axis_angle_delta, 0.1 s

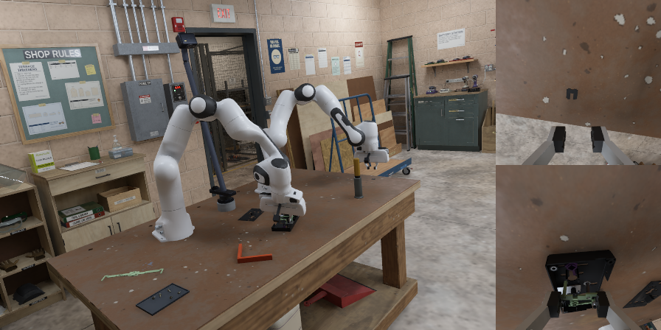R 477 -62 57, -22 18 -96, -90 -43 13, 38. L 448 799 71, -1 -1 -100, -98 -22 1, 29. Camera 1510 -1163 643, -73 66 -21, 69 72 -13

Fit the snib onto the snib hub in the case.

right position: 0.0 0.0 0.0; gripper: 3.1
left position: 0.1 0.0 -0.5; rotation: 0.84 -0.53 -0.03 0.3
